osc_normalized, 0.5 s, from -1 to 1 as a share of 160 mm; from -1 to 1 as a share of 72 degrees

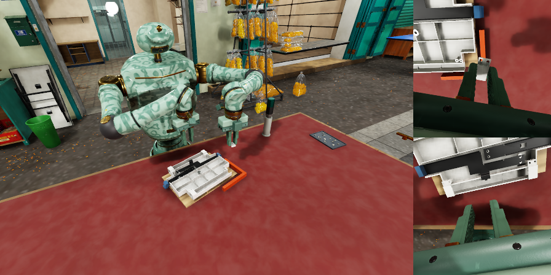R 459 12 132, 0 -1 -100, 25 -97 1, 25. L 568 173 139, 2 -2 -100, 3 100 -2, 17. Base. Camera 1128 -167 598, -77 31 -55, 40 91 -5

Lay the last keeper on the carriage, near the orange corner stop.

[0.000, 0.000, 0.000, 0.000, 0.000, 0.000, 0.54, 0.288, -0.274, -0.338, 0.006, 0.013, 0.197, 1.00, 0.000, 0.000, 0.000]
